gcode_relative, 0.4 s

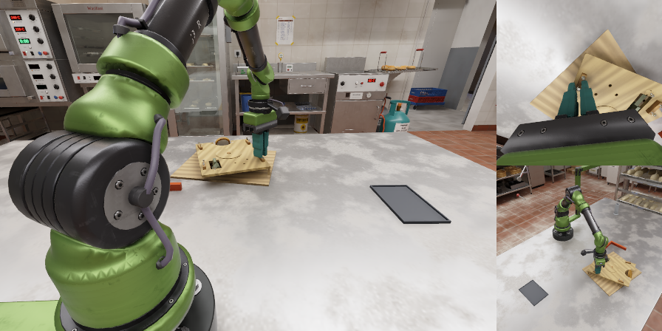R 465 -176 57, 0 -1 -100, -71 70 0, 11. Camera -174 -122 314, 90 -2 -43, -3 -100 -1

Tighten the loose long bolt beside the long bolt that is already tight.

G91 G1 X0.0 Y0.0 Z0.0 A0.0 B0.0 C0.0 S0.0
